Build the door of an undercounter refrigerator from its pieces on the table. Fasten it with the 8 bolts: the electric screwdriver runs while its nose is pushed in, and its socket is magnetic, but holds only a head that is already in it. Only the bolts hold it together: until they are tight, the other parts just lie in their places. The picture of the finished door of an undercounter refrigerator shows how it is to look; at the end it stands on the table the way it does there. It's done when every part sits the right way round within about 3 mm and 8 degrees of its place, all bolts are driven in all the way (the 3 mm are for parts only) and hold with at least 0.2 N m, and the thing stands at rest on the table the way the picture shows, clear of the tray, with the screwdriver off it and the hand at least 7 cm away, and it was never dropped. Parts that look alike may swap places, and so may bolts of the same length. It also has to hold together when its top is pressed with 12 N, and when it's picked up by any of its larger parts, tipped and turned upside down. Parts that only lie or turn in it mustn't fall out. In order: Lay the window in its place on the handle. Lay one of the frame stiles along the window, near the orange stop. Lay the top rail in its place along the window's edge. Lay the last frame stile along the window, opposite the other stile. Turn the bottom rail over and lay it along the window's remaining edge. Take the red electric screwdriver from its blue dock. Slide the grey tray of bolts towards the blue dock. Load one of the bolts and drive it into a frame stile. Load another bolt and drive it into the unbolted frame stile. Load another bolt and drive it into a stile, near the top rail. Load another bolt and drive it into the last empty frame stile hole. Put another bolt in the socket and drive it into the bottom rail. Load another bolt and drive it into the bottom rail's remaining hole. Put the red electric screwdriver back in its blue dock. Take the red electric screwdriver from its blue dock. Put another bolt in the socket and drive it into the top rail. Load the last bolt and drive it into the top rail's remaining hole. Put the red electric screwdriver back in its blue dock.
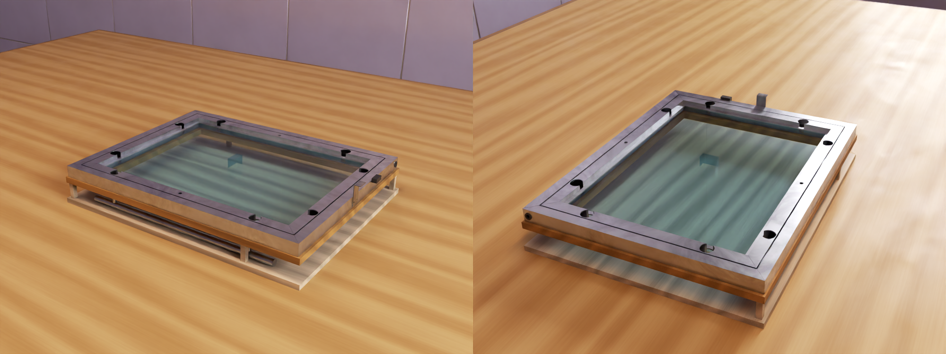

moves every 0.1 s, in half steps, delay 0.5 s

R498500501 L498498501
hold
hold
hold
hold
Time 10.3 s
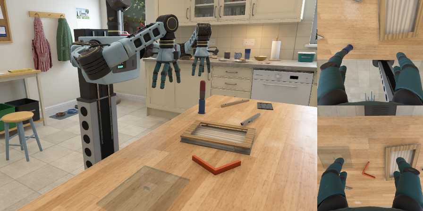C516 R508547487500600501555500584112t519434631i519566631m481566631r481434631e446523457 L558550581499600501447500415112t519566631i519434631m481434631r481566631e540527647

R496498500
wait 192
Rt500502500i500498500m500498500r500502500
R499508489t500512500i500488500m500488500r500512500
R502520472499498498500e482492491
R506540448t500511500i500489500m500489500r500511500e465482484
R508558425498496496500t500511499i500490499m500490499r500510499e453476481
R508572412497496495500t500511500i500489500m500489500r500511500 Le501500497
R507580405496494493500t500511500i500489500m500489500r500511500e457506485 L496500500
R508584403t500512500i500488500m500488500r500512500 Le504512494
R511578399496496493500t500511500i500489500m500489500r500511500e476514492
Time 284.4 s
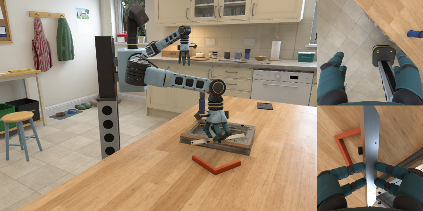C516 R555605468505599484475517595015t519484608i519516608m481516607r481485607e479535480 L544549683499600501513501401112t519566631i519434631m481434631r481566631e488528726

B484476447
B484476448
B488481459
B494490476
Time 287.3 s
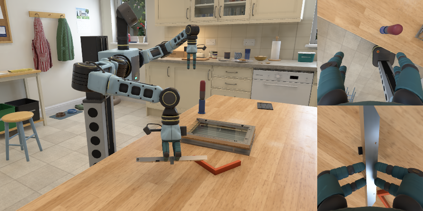C516 R511605433501599483498517599015t519484608i519516608m481516607r481485607e436535460 L551549644499600501489500401112t519566631i519434631m481434631r481566631e508528696

R538472604518502500500
R538472604518504500500
R539470603518504500500
R538470604518504500500
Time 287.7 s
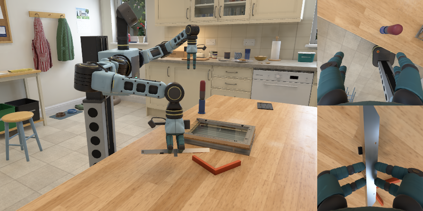C516 R515602444501599489499511599015t519484608i519516608m481516607r481485607e439535459 L551549644499600501489500401112t519566631i519434631m481434631r481566631e508528696

R539470603518502500500
R538472604518502500500
R538474606518502500500
R537476607520504499500
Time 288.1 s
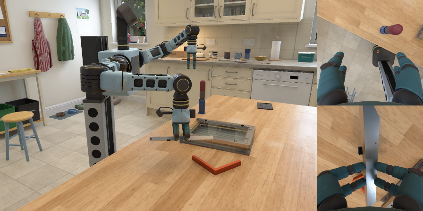C516 R522597462500600498501502600015t519484608i519516608m481516607r481485607e444537459 L551549644499600501489500401112t519566631i519434631m481434631r481566631e508528696

R539476608519504497500e563504509
R539478608519504497500
R541480607517502498500
R540484605517502498500 L498500501t500492500i500508500m500508500r500492500
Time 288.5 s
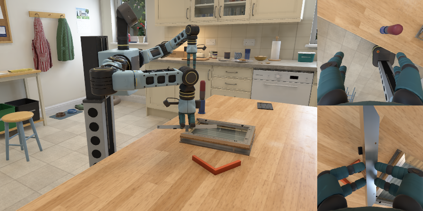C516 R529593480500600508503492600015t519484608i519516608m481516607r481485607e453539459 L551549644499600501489500401112t519566631i519434631m481434631r481566631e508528696

R540484605517502498500 L502500499t500488500i500512500m500512500r500488500
R538484606519504497500e566506526 L508502494496500500500t500488500i500512500m500512500r500488500
R536484605519504497500 L522504487492500502500t500489500i500511500m500511500r500489500e507492492
R534484606519504497500 L539510479486500503500t500489500i500511500m500511500r500489500e511486486
